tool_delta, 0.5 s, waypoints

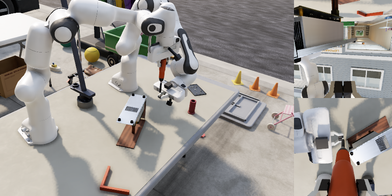R 120 610 1325, 1 100 -1, -73 0 -69, 35. L 129 817 1332, -71 19 -68, 69 0 -72, 2. Camera 1012, 3 53 85, 100 -6 0

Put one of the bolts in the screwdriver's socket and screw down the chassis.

R499500514500500500465 L499500500500500500498
